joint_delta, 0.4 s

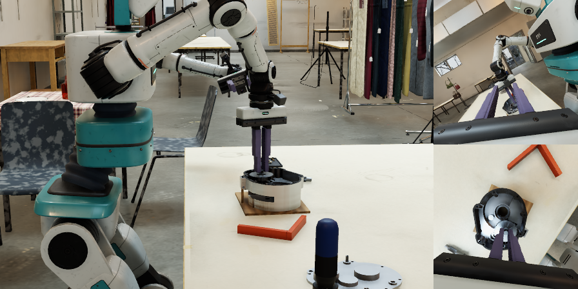R joints 122 5 -133 97 -55 54 138, 432 -37 97, 0 -1 -100, -94 -33 0, 12. L joints 72 82 -85 97 0 75 -123, 400 229 290, 0 -100 1, -94 0 -34, 40. Torso joints 309. Base. Camera 242 -1693 519, 4 98 -21, 100 -4 -1

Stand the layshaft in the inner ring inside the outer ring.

R498498498502497495504494 B500500500
